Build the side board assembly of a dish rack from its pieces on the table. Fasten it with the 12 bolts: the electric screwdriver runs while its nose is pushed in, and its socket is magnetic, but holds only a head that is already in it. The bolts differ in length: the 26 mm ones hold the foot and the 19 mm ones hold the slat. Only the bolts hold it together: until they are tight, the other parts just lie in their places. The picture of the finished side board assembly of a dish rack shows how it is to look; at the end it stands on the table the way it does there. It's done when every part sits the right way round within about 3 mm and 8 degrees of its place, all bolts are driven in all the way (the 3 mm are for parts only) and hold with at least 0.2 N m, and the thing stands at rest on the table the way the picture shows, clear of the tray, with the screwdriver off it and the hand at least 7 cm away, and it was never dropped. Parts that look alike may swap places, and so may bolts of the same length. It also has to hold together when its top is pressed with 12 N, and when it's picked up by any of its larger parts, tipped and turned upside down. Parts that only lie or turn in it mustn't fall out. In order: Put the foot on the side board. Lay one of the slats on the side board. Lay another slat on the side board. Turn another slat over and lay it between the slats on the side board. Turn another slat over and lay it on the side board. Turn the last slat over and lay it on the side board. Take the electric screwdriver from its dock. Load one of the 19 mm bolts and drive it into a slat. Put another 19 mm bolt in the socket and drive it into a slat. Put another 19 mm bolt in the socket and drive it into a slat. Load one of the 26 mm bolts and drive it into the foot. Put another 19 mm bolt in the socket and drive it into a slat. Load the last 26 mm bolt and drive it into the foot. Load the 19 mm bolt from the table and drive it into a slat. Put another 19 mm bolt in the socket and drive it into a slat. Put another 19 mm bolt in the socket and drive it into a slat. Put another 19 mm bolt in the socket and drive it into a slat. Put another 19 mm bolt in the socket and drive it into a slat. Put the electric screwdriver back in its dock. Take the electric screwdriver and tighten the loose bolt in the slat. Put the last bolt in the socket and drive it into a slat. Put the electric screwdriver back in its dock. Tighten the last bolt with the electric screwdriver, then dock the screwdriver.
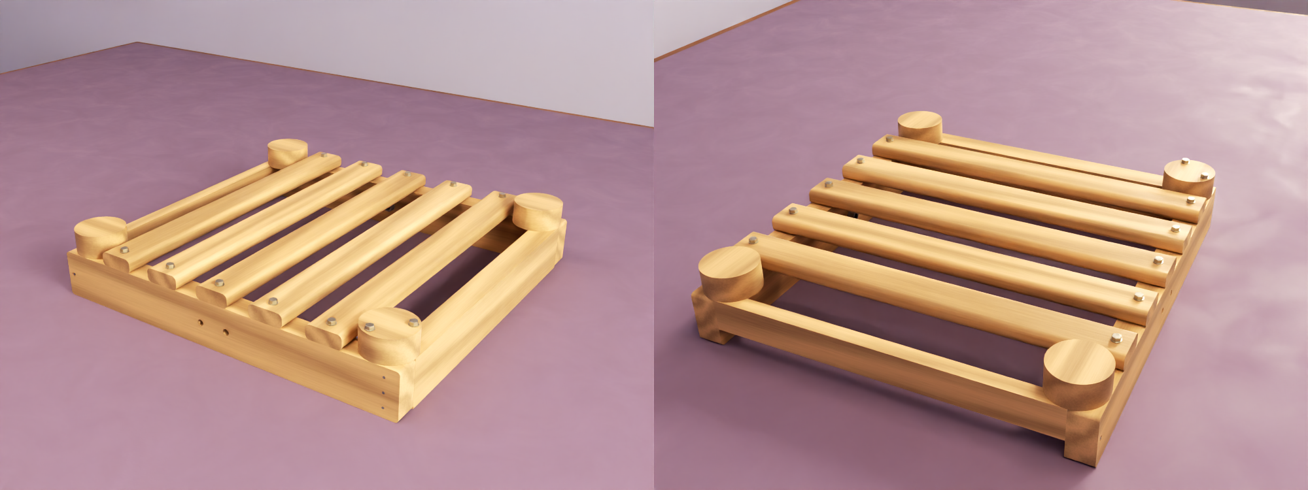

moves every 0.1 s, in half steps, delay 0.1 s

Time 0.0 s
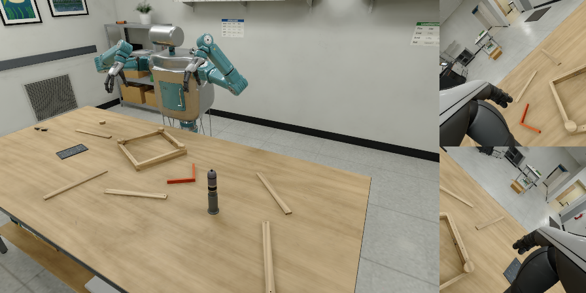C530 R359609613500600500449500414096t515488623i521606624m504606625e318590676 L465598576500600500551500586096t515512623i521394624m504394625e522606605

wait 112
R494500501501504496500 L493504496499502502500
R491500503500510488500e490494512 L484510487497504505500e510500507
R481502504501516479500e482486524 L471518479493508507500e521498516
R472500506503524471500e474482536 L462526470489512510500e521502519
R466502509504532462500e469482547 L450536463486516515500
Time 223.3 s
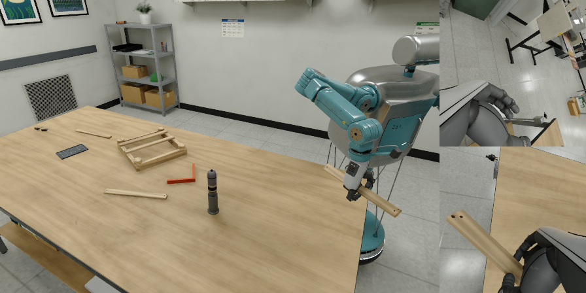C530 R617642421561577521431564466013t517528606i517567607m507545563e581572487 L723614439407507464469432566040t515481624i524425625m507425625e787650510

R597464506495484468500 L465502487e508480484
R597466509493486467500 L478502490e508482488
R599466510493488467500 L490500493
R600468508493488467500 L497500498
R599470505491488466500
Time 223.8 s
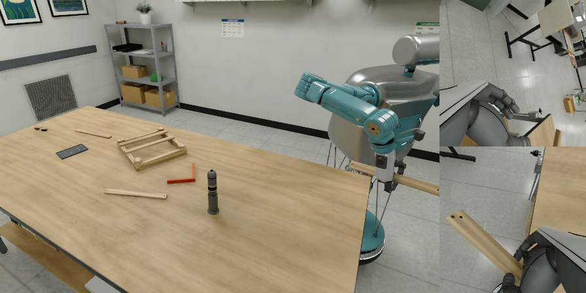C530 R644632424577558526457578454013t517528606i517567607m507545563e581575486 L715614436407504464472430565040t515481624i524425625m507425625e788646507

R599468505491490466500t501506498 L500500500
R599466505491492466500
R600466508489492466500
R600468508489494466500
R603470507489496466500
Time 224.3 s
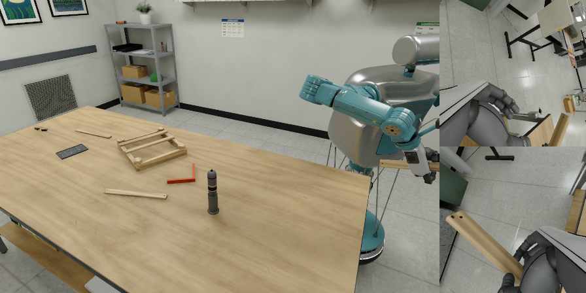C530 R671622426588536531486582444013t517528606i517567607m507545563e584575480 L715614435407504464472430565040t515481624i524425625m507425625e788646507

R604472506490496465500
R601476506490496465500
R594478506490498467500e527522458
R585478508490500472500e526530460
R570482506492500476500t500507498
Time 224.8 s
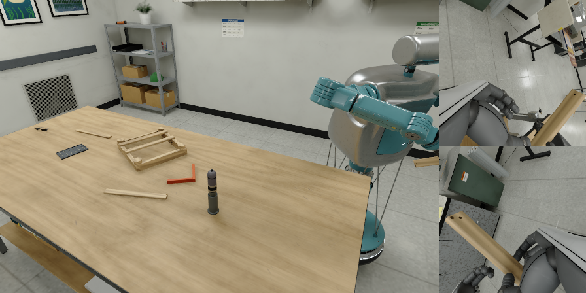C530 R698614428594511533513576436013t517528606i517566607m507545563e591576471 L715614435407504464472430565040t515481624i524425625m507425625e788646507

R548488503495500482500
R529494500498500489500
hold
R503500499
hold
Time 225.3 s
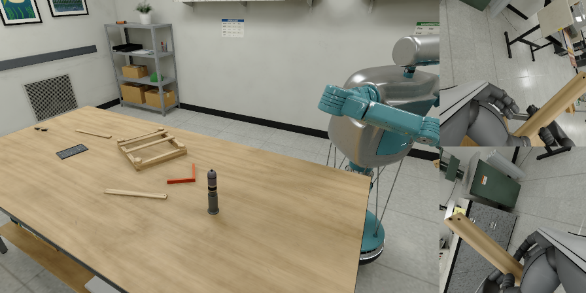C530 R709610429594500533523571433013t517528606i517566607m507545563e596580465 L715614435407504464472430565040t515481624i524425625m507425625e788646506

R500500500
hold
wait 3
B499499499
B499498498
B499498498
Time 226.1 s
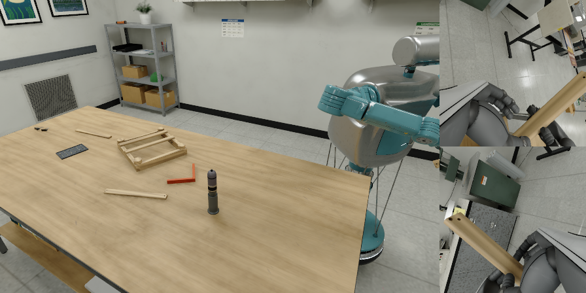C530 R709610429594500533523571433013t517528606i517566607m507545563e596580465 L714614436407504464472430565040t515481624i524425625m507425625e788646506

hold
hold
Rt501507498
hold
hold
hold
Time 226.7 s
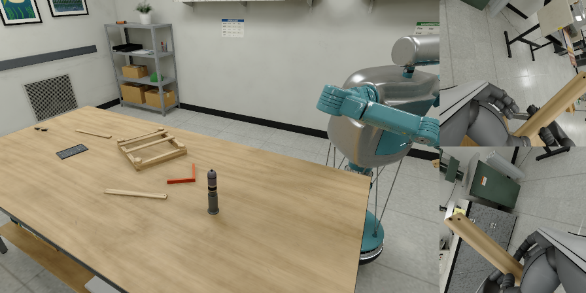C530 R708610429595500533523571433013t517528606i517566607m507545563e595580465 L713614436407504464472430565040t515481624i524425625m507425625e787646506

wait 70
Rt502507498
hold
hold
hold
hold
hold
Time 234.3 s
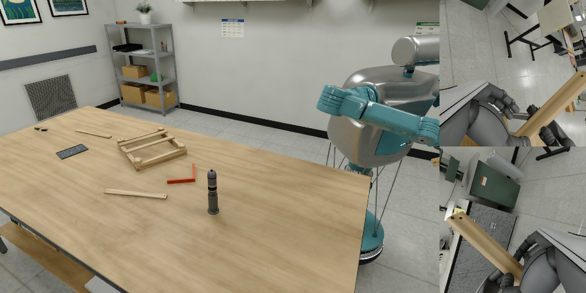C530 R708610429595500533523571433013t518528606i517566607m507545563e595580465 L713614436407504464472430565040t515481624i524425625m507425625e787646506

Rt500507498
hold
hold
hold
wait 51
B494498500
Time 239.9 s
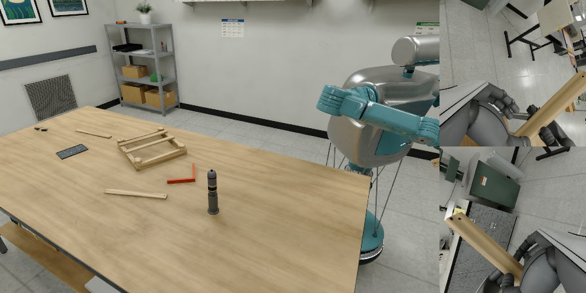C530 R708610429595500533523571433013t517528606i517566607m507545563e595580465 L713614436407504464472430565040t515481624i524425625m507425625e787646506

B481495500
B466491500
B457489500
B457489500
B465491500
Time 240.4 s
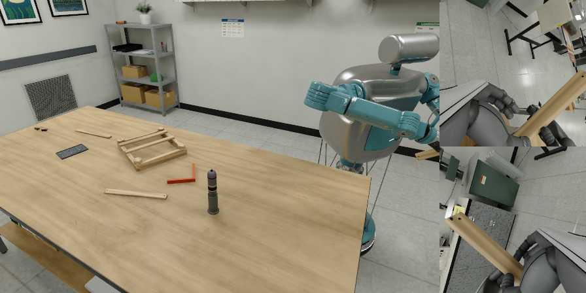C530 R699610443594500533523571433013t517528606i517566607m507545563e587580476 L704614449407504464472430566040t515481624i524425625m507425625e779646517

B480495501
B493496500
B495491496
B489482492
B480473489
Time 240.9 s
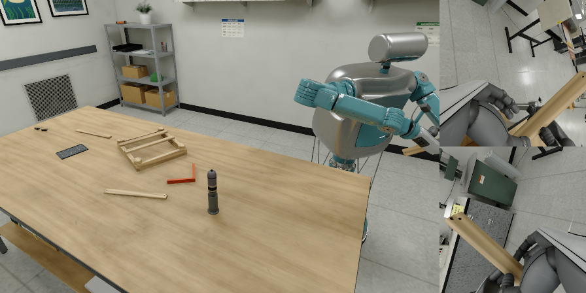C530 R692611449595500532522571433013t517528606i517566607m507545563e579580486 L697615456406504465473429565040t515481624i524425625m507425625e772646526

B472464486
Rt500507498 B466458483
B463454481
B462451480
B461450480
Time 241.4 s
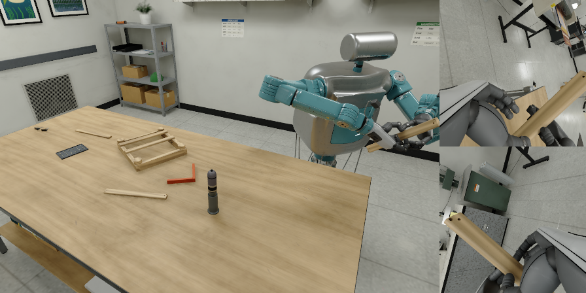C530 R656610459597500526518571432013t517528606i517566607m507545563e550580501 L662614465404504471477430567040t515481624i524425625m507425625e744646530

B462452480
B465455481
B469460483
B474467486
B480475490
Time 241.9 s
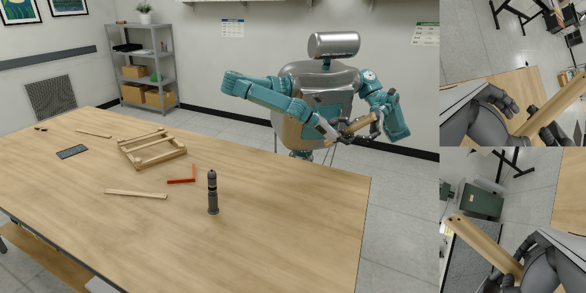C530 R617610472598500519513571431013t517528606i517566607m507545563e513580522 L623614477403504478481430569040t515481624i524425625m507425625e709646536

B487483494
B494492497
hold
hold
hold
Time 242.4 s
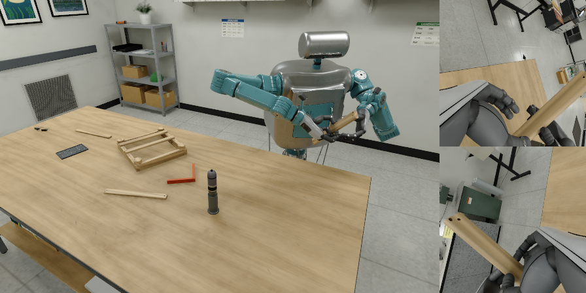C530 R608610475599500517512571430013t517528606i517566607m507545563e502580529 L615614481402504479483430569040t515481624i524425625m507425625e698646539

hold
hold
hold
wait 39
Rt501507497
hold
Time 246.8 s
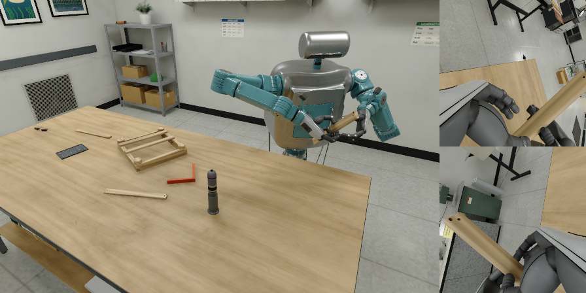C530 R608610475598500517512571430013t517528606i517566607m507545563e502580529 L615614481402504479483430569040t515481624i524425625m507425625e698646539

hold
Rt501507498
hold
hold
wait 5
B498495496
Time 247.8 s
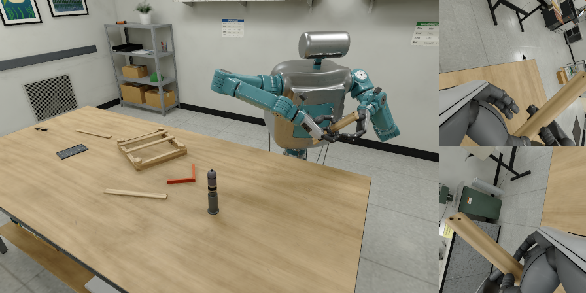C530 R608610475598500517512571430013t517528606i517566607m507545563e502580529 L615614481402504479483430569040t515481624i524425625m507425625e698646539

B493487488
B487476478
B481467470
B477459463
B473453457
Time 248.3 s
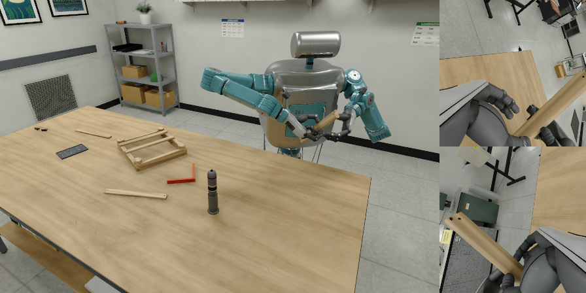C530 R590610479599500511508571430013t517528606i517566607m507545563e487580540 L597614485401504486487430570040t515481624i524425625m507425625e684646537

B470448453
B468446450
B468445449
B469447450
B471450454
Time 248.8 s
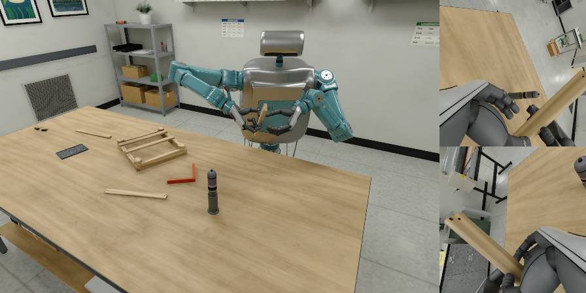C530 R536610499600500493495571429013t517528606i517566607m507545563e446580577 L543614503400504504500430571040t515481624i524425625m507425625e639646539

B474454458
B477460464
B482468471
B488478479
B493488488
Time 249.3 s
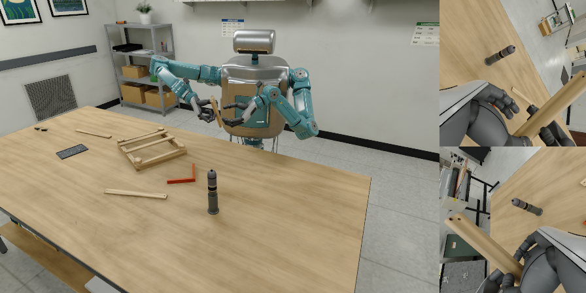C530 R494610523597500477484571431013t517528606i517566607m507545563e418580614 L502614526402504519511430570040t515481624i524425625m507425625e602646547

B498494494
B500491493
B499481485
B498469475
B497458466
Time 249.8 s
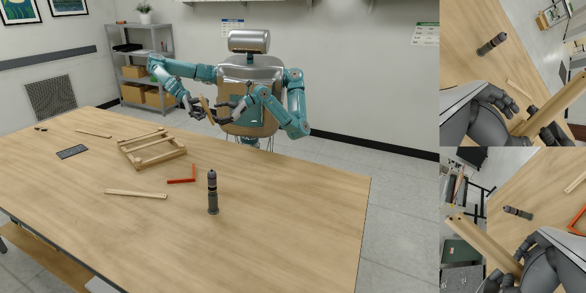C530 R484610529596500473481571432013t517528606i517566607m507545563e410580623 L492614531403504523514430570040t515481624i524425625m507425625e592646548

B496450459
B495443454
B494439451
B494437449
B494437448
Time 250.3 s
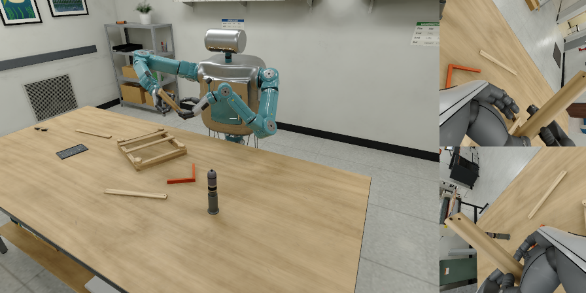C530 R438610552591500458470571436013t517528606i517566607m507545563e382580657 L447614553408504539525430566040t515481624i524425625m507425625e549646553

B494440450
B495444454
B496451459
B497459466
B497468474
